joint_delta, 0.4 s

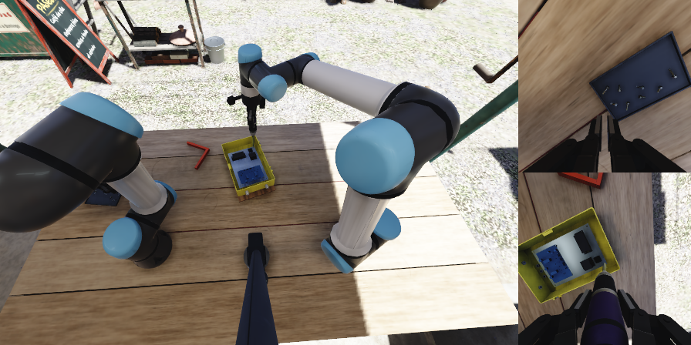R joints 29 17 88 105 90 -53, 524 -13 229, 0 0 -100, 99 -15 0, 44. L joints -67 -13 144 128 87 73, 308 621 72, 3 -8 -100, 64 76 -5, 7. Camera -94 -4 847, 50 -3 -87, -6 -100 0

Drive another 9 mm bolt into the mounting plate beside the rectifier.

R500500498498500500490 L457552509599530510501
